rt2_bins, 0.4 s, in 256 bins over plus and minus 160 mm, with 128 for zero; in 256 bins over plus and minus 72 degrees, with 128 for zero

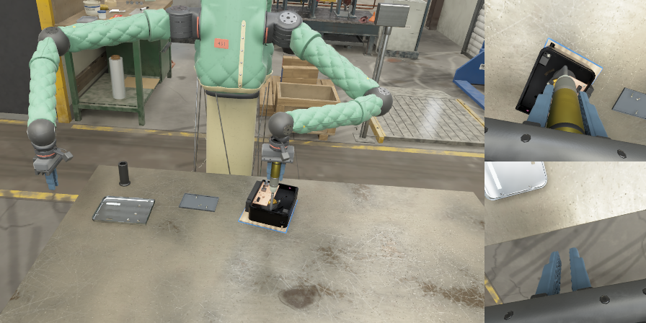R 826 -576 171, 0 0 -100, 100 0 0, 14. L 738 208 216, 0 -1 -100, 0 -100 1, 34. Base. Camera 2036 102 1041, -86 -1 -51, -4 100 5

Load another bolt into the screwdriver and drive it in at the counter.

0 128 128 128 128 128 128 223 128 127 127 128 128 128 252 128 128 128
